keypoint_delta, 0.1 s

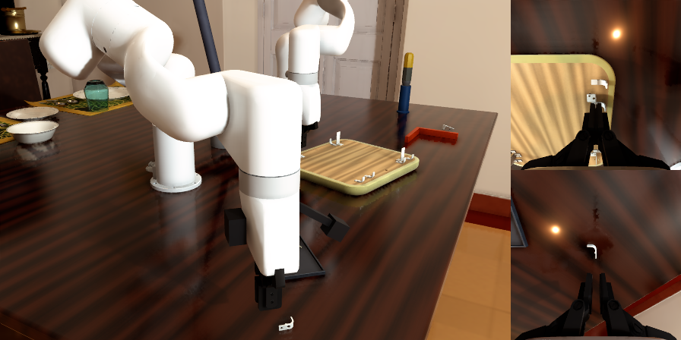R 17 382 551, 0 100 0, 24 0 -97, 10. L 120 374 1221, 0 100 1, -70 -1 72, 0. Camera 454, 0 35 93, 100 0 0

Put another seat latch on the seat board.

R500500500499500504501500496 L500502500503500497497500503
